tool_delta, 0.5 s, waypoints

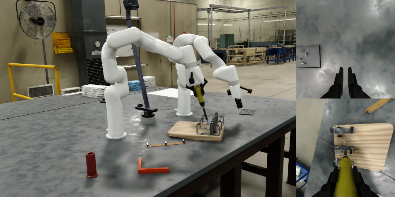R 289 285 1596, 26 96 -10, -90 27 33, 33. L 624 434 1879, 27 96 -1, -48 12 -87, 11. Camera 538, -1 19 98, 100 4 0

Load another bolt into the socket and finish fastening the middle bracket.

R498502523501500500467 L506455517512486431500
